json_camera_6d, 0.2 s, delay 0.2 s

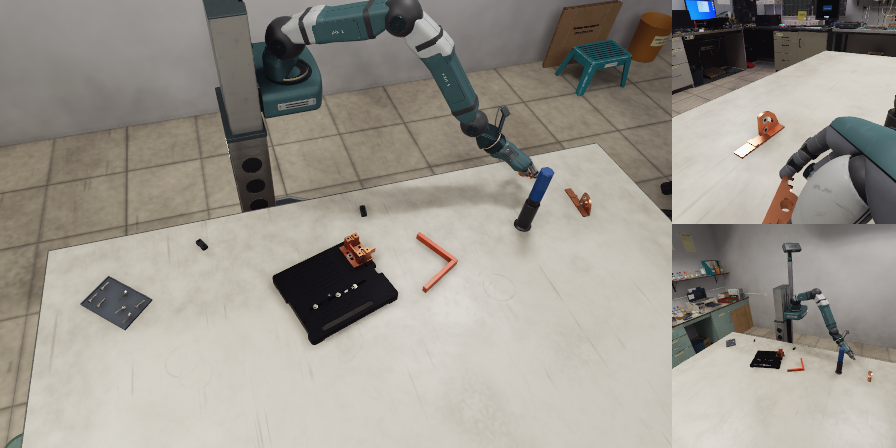R 568 -166 1433, 57 24 79, 49 67 -55, 35, tips 16 13 124, 15 81 125, 6 45 63. Base. Camera 1047, 0 -65 -76
{"arm": {"position": [0.568, -0.166, 1.433], "rotation": [0.659, -0.704, -0.264, 0.493, 0.670, -0.555], "gripper": 0.035, "thumb": [0.016, 0.013, 0.124], "index": [0.015, 0.081, 0.125], "middle": [0.006, 0.045, 0.063]}, "base": [0.000, 0.000, 0.000]}

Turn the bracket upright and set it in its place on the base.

{"arm": {"position": [0.564, -0.163, 1.430], "rotation": [0.656, -0.713, -0.248, 0.501, 0.657, -0.563], "gripper": 0.020, "thumb": [0.017, 0.031, 0.122], "index": [0.017, 0.063, 0.123], "middle": [0.006, 0.045, 0.063]}, "base": [0.000, 0.000, 0.000]}
